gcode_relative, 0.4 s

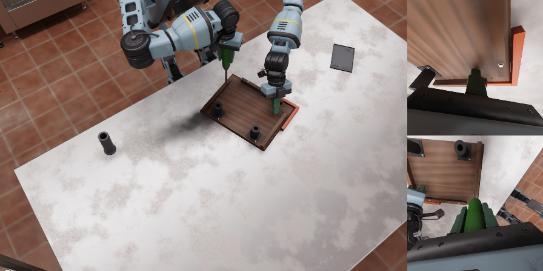R 447 -95 950, 5 4 -100, -81 -58 -7, 33. L 676 -7 792, 43 -19 -88, 26 96 -8, 0. Base. Camera 1117 -696 1961, -39 29 -88, 59 81 1

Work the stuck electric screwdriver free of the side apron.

T1 G91 G1 X-2.7 Y-1.4 Z-0.6 A0.2 B-0.8 C-0.1 S23.2
